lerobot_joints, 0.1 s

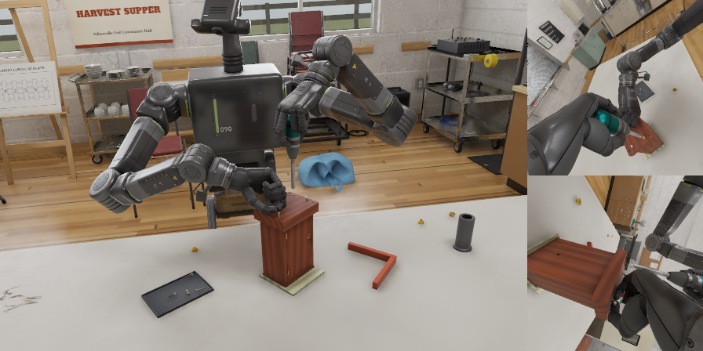R joints 57 27 -52 106 79 -50 -89, 501 55 198, 71 50 -49, -57 82 -1, 0, tips 17 39 105, 19 56 107, 7 43 71, -10 40 63, -21 39 57. L joints 81 37 -38 113 88 -96 9, 421 105 340, 3 -4 -100, -50 87 -5, 26, tips 17 -27 124, 24 -69 125, 6 -69 125, -10 -43 56, -22 -42 51. Torso joints 249. Base. Camera 1332 -71 654, -91 10 -40, 13 99 -5
{"right_j1.pos": 56.9, "right_j2.pos": 27.5, "right_j3.pos": -51.8, "right_j4.pos": 106.3, "right_j5.pos": 78.5, "right_j6.pos": -49.6, "right_j7.pos": -89.0, "right_grip.pos": 0, "right_thumb_x.pos": 17.4, "right_thumb_y.pos": 38.6, "right_thumb_z.pos": 105.4, "right_index_x.pos": 18.8, "right_index_y.pos": 55.5, "right_index_z.pos": 107.1, "right_middle_x.pos": 6.7, "right_middle_y.pos": 43.4, "right_middle_z.pos": 70.6, "right_ring_x.pos": -9.6, "right_ring_y.pos": 40.3, "right_ring_z.pos": 63.0, "right_little_x.pos": -21.0, "right_little_y.pos": 39.4, "right_little_z.pos": 56.7, "left_j1.pos": 80.6, "left_j2.pos": 36.9, "left_j3.pos": -37.5, "left_j4.pos": 113.2, "left_j5.pos": 88.3, "left_j6.pos": -95.9, "left_j7.pos": 9.4, "left_grip.pos": 28, "left_thumb_x.pos": 16.6, "left_thumb_y.pos": -27.4, "left_thumb_z.pos": 123.7, "left_index_x.pos": 24.0, "left_index_y.pos": -68.6, "left_index_z.pos": 124.9, "left_middle_x.pos": 6.3, "left_middle_y.pos": -69.2, "left_middle_z.pos": 124.9, "left_ring_x.pos": -10.2, "left_ring_y.pos": -42.8, "left_ring_z.pos": 55.8, "left_little_x.pos": -21.8, "left_little_y.pos": -42.0, "left_little_z.pos": 50.9, "t1.pos": 248.8, "forward.pos": 0.0, "left.pos": 0.0, "turn_left.pos": 0.0}

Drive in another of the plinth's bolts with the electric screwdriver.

{"right_j1.pos": 56.6, "right_j2.pos": 27.5, "right_j3.pos": -52.1, "right_j4.pos": 105.9, "right_j5.pos": 78.5, "right_j6.pos": -49.6, "right_j7.pos": -89.4, "right_grip.pos": 0, "right_thumb_x.pos": 17.7, "right_thumb_y.pos": 37.9, "right_thumb_z.pos": 105.9, "right_index_x.pos": 18.8, "right_index_y.pos": 56.1, "right_index_z.pos": 108.0, "right_middle_x.pos": 6.7, "right_middle_y.pos": 43.3, "right_middle_z.pos": 72.6, "right_ring_x.pos": -9.7, "right_ring_y.pos": 40.2, "right_ring_z.pos": 63.5, "right_little_x.pos": -21.2, "right_little_y.pos": 39.2, "right_little_z.pos": 57.6, "left_j1.pos": 82.7, "left_j2.pos": 36.9, "left_j3.pos": -37.0, "left_j4.pos": 107.1, "left_j5.pos": 89.2, "left_j6.pos": -97.1, "left_j7.pos": 4.9, "left_grip.pos": 12, "left_thumb_x.pos": 19.3, "left_thumb_y.pos": -54.6, "left_thumb_z.pos": 113.6, "left_index_x.pos": 21.6, "left_index_y.pos": -56.1, "left_index_z.pos": 121.7, "left_middle_x.pos": 6.3, "left_middle_y.pos": -55.3, "left_middle_z.pos": 119.8, "left_ring_x.pos": -10.5, "left_ring_y.pos": -42.3, "left_ring_z.pos": 56.1, "left_little_x.pos": -21.4, "left_little_y.pos": -42.0, "left_little_z.pos": 50.9, "t1.pos": 248.6, "forward.pos": 0.0, "left.pos": -0.2, "turn_left.pos": 0.0}
